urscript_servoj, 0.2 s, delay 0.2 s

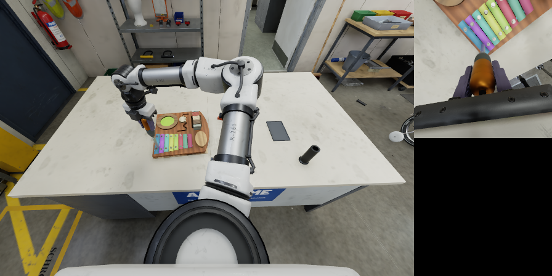R joints 20 106 -98 100 -75 80 97, 691 254 196, 0 0 -100, -34 -94 0, 34. Torso joints 659. Base. Head 0 52. Camera 245 0 683, 62 0 -79, 0 -100 0
servoj([0.3467, 1.8569, -1.7146, 1.7392, -1.3086, 1.3878, 1.6949])
rq_move(176)
set_torso([0.659])
set_base([0.000, 0.000, 0.0000])
set_head([-0.0006, 0.9071])

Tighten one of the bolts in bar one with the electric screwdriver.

servoj([0.3442, 1.8607, -1.7114, 1.7458, -1.3060, 1.3884, 1.7037])
rq_move(255)
set_head([-0.0021, 0.9071])
